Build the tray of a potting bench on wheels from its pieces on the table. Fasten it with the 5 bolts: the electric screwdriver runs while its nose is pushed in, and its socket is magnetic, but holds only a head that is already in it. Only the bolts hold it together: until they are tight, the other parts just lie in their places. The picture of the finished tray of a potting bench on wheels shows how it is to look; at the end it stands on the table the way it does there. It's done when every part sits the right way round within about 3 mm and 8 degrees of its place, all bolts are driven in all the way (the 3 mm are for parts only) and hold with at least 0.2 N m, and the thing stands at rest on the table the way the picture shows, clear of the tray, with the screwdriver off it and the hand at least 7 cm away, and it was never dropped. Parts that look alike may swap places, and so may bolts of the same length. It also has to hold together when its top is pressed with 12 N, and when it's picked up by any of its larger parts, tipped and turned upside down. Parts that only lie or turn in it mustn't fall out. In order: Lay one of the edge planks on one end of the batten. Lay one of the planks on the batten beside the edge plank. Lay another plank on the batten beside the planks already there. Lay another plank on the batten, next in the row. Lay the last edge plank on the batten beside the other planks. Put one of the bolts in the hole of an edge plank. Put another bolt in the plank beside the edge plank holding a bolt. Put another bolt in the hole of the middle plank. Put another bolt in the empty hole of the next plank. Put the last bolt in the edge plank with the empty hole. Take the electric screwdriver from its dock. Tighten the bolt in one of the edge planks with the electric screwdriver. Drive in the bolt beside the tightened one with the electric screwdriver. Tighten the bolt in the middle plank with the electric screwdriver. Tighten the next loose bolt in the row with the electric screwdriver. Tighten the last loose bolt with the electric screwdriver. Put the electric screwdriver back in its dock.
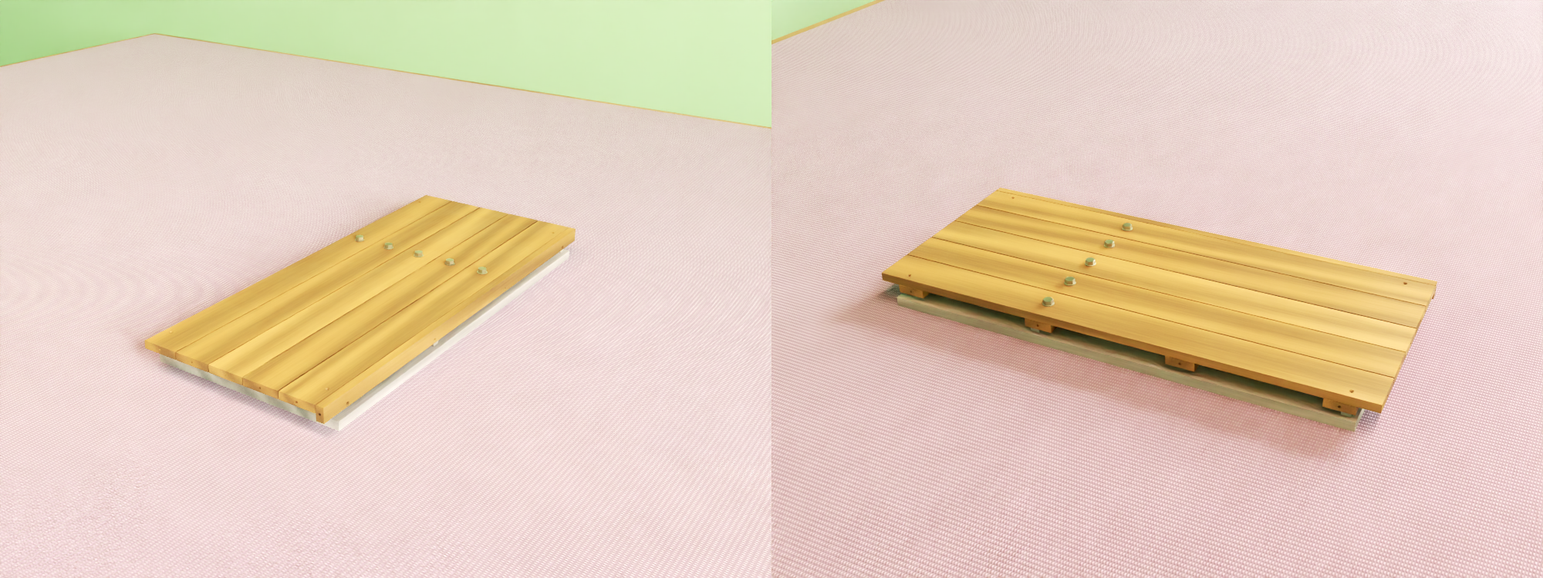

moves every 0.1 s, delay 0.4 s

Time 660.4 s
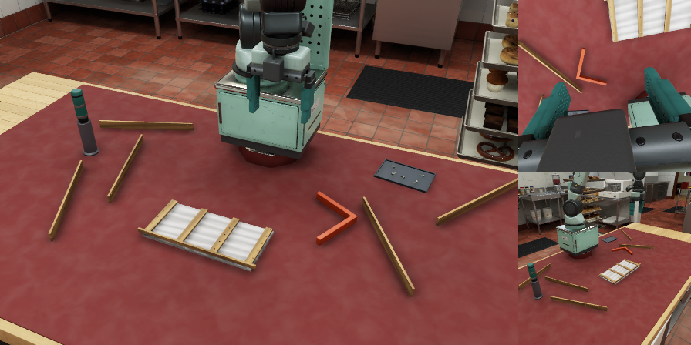C535 R509611456500600501408500539094e503521531

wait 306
R501501500500499500460
R505506500499494500460
R510512500498488501460
R516520499496480501460
R521527499495473501460
R526533499494467501465
R529534500494465500500
R531536500493463499500
R530535500493463498500
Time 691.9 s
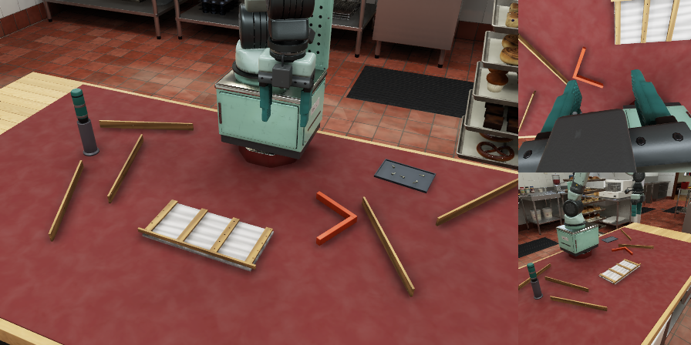C535 R513617456499600497402500518049e504522529

R530535499494463497500
R530535499495464496500
R531535500495464495500
R533536502495462495500
R533535502496463494500
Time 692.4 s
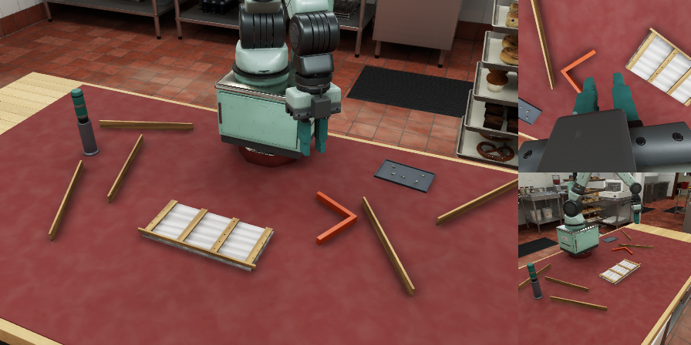C535 R530638455508599486414500449022e505526521

R532535502497464494500
R529534503498465494500
R528531503498467493500
R524527503499471494500
R520523502499475495500
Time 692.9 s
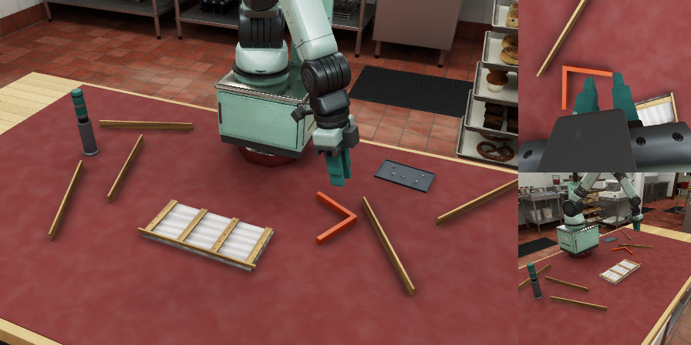C535 R545654456524597490457501410022e499538504

R514518501500482497500
R510513501500487497500
R506506501
R502502500500498499500
hold
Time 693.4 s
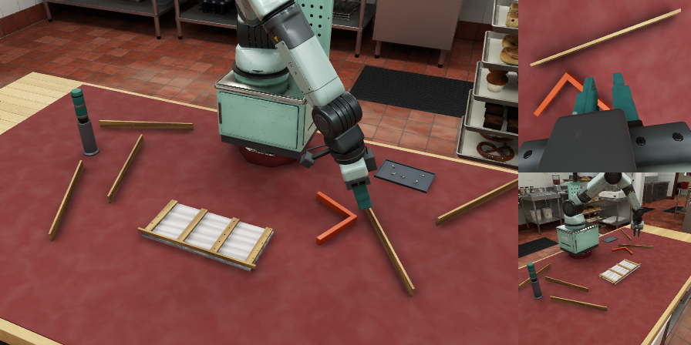C535 R558669457535593504509500400022e493556489

hold
hold
hold
hold
hold
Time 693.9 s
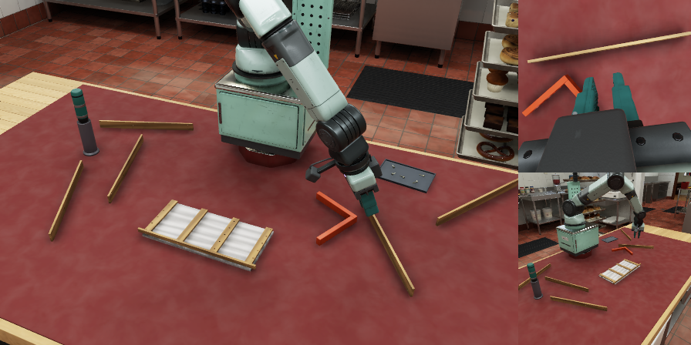C535 R560671457537593507517500401022e492558488

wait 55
R506500504500500501500
R514500509
R526499517500501501500
R535500522500503501500
R543500527500505502500
R546500528500508502500
R546499528500512502500
R547499528500516502500
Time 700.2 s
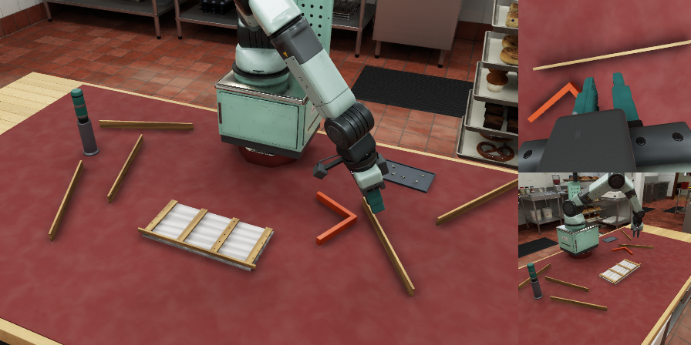C535 R567671462536593506516501401022e502556489

R546499528500519502500
R546499527500522501500
R544499526500525501500
R545499526500526502500
R546499527500527502500
